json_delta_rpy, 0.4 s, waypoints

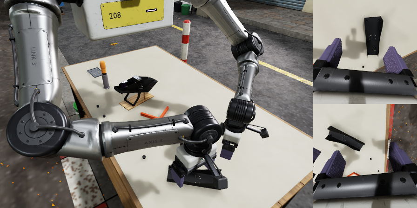R 448 -26 299, 0 0 -100, 0 -100 0, 94. L 391 212 202, 0 0 -100, 55 -84 0, 90. Base. Camera 675 -287 788, -68 42 -61, 53 85 0

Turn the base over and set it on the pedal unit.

{"right": {"rotation": {"roll": 0.0, "pitch": 0.0, "yaw": -0.1}}, "left": {"position": {"x": -24.2, "y": -70.2, "z": -97.4}, "rotation": {"roll": 0.0, "pitch": -0.2, "yaw": 14.7}}, "base": {"forward": -0.2, "left": 0.0, "turn_left": 0.0}}
